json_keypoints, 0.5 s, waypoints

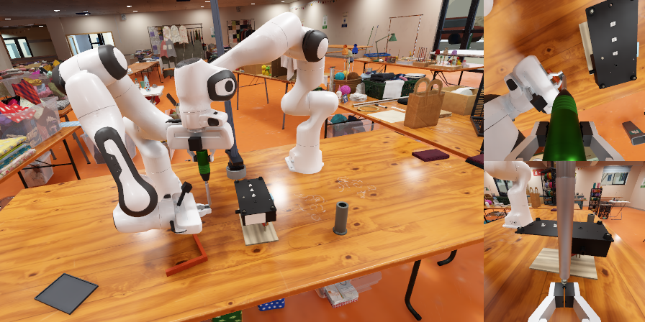R 421 -190 121, -8 99 -14, 100 8 0, 2. L 421 -178 312, 0 0 -100, 41 91 0, 35. Camera 1190 -217 651, -88 19 -43, 24 97 -7
{"right": {"points": [431.2, -308.8, 137.4, 410.6, -191.3, 120.7, 432.1, -189.5, 120.7]}, "left": {"points": [421.2, -178.2, 432.3, 432.6, -152.9, 312.3, 410.0, -203.4, 312.3]}}

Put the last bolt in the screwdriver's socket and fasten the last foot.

{"right": {"points": [431.4, -309.0, 137.4, 411.5, -191.4, 120.8, 431.4, -189.8, 120.8]}, "left": {"points": [421.3, -179.8, 429.8, 430.9, -159.2, 309.8, 412.3, -200.7, 309.8]}}
